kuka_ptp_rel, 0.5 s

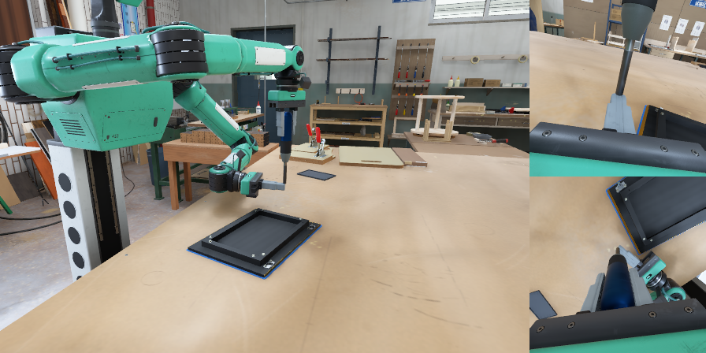R joints 96 -10 -89 70 -85 92 -75, 545 202 258, 0 0 -100, -42 -91 0, 34. L joints 28 41 -77 119 -51 -90 -86, 534 200 82, 97 26 -5, 26 -97 0, 0. Torso joints 612. Base. Camera 913 -687 391, -43 86 -28, 90 44 0

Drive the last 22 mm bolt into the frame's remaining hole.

R: PTP_REL {A1 0.30, A2 0.00, A3 0.22, A4 -0.13, A5 0.21, A6 0.28, A7 -0.09}
R: GRIP(0.2)
